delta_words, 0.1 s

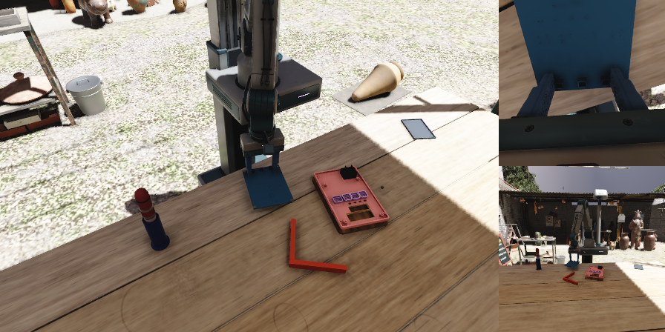R 24 622 637, 0 100 0, -97 0 -23, 64. Base. Camera 688, -1 69 72, 100 2 0

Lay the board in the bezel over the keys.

R right 18 up 25 near 3 tipaway 0 close 10 B500500500
